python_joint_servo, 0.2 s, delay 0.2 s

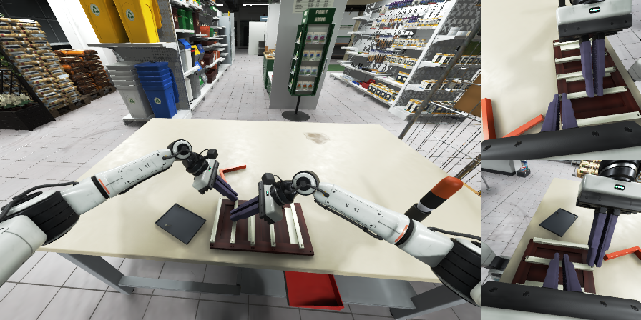R joints 54 30 -68 91 -88 55 -46, 468 46 38, 0 75 -66, 100 0 0, 9. L joints 64 32 -69 74 -81 67 -58, 547 59 38, 0 -62 -78, -100 -1 0, 6. Torso joints 297. Base. Head 4 38. Camera 156 6 519, 79 5 -61, 7 -100 0
right.servo_j([0.949, 0.527, -1.185, 1.594, -1.532, 0.956, -0.799])
right.gripper.move(0.009)
left.servo_j([1.121, 0.556, -1.210, 1.288, -1.408, 1.174, -1.016])
left.gripper.move(0.006)
torso.move(0.297)
base.move(0.000, 0.000, 0.000)
head.move(0.069, 0.662)

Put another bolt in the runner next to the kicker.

right.servo_j([0.949, 0.524, -1.188, 1.589, -1.535, 0.959, -0.798])
left.servo_j([1.078, 0.567, -1.174, 1.263, -1.355, 1.153, -1.095])
left.gripper.move(0.000)
